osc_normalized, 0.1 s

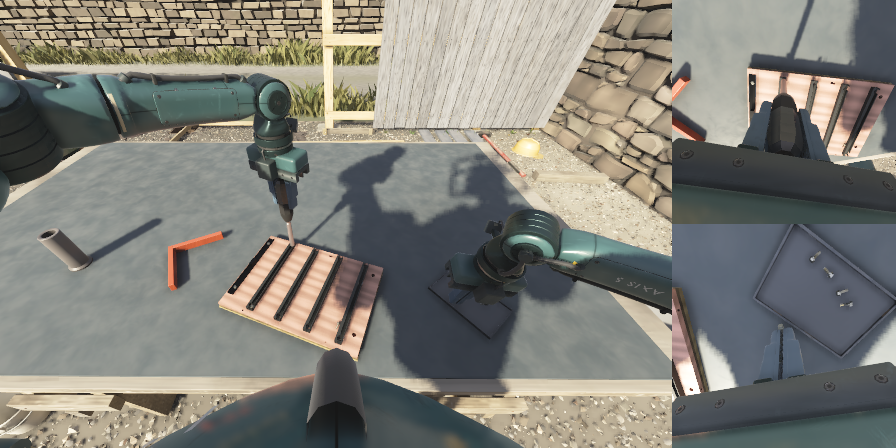R 384 -245 50, 14 11 -98, -10 -99 -12, 2. L 550 112 170, 1 0 -100, -46 -89 0, 30. Base. Head 0 43. Camera 112 0 505, 73 0 -68, 0 -100 0

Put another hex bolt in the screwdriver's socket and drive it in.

[0.038, 0.092, 0.004, 0.034, -0.072, 0.167, 1.00, 0.000, 0.000, 0.000, 0.000, 0.000, 0.000, 1.00, 0.000, 0.000, 0.000, 0.000, 0.000]
